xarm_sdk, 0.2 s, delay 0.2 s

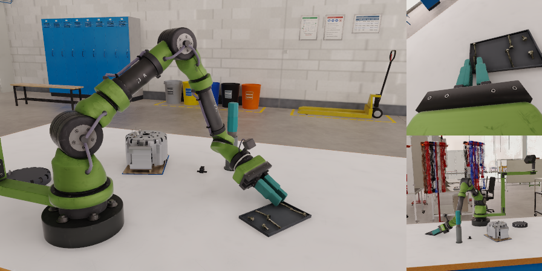R 250 -399 22, -37 -80 -47, -86 49 -16, 14. Camera -504 -452 383, 91 31 -26, 33 -94 1
arm.set_servo_cartesian([250.1, -398.8, 22.5, -161.5, -60.4, -135.8])
arm.set_gripper_position(129)

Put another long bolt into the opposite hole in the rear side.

arm.set_servo_cartesian([250.1, -398.7, 21.4, -161.8, -60.3, -135.5])
arm.set_gripper_position(2)
